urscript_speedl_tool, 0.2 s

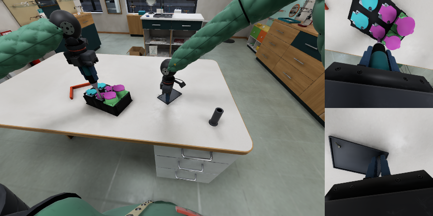R 35 500 567, 1 100 0, -24 0 -97, 11. L -339 308 503, -1 100 1, 99 1 -12, 36. Base. Camera 525, 0 72 70, 100 0 0

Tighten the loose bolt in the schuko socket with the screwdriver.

speedl(in_tool([0.000, 0.000, 0.000, 0.00, 0.00, 0.00]), a=5) # right
rq_move(230) # right
speedl(in_tool([-0.001, 0.000, 0.006, 0.00, 0.00, 0.00]), a=5) # left
rq_move(187) # left
set_base([0.000, 0.000, 0.00])
